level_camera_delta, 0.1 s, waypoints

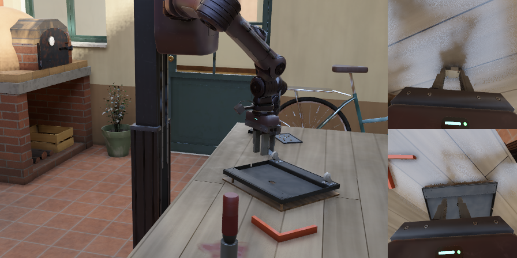R 218 444 1402, 0 100 1, -53 -1 85, 26. L 327 590 1862, 2 100 -3, 66 1 75, 33. Base. Camera 1367, 0 26 97, 100 -1 0

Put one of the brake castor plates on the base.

R503499515510503493507 L499465497500499499467 B500500500
